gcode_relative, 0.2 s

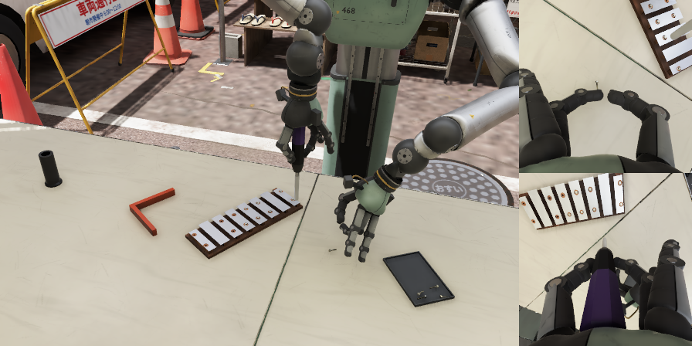R 556 -91 222, -1 0 -100, -78 63 1, 22, tips 0 -22 144, 23 87 142, 0 17 145, -23 78 145. L 600 25 70, 17 -55 -82, -89 -44 11, 5, tips 0 12 129, 23 -100 132, 0 -11 131, -23 -98 133. Base. Camera 1503 82 808, -80 -23 -56, -28 96 1

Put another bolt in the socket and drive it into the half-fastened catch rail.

T1 G91 G1 X-11.6 Y-40.0 Z-0.6 A0.2 B-0.4 C1.8 S6.8
T2 G91 G1 X3.1 Y1.4 Z-4.3 A16.9 B5.7 C4.2 S5.5
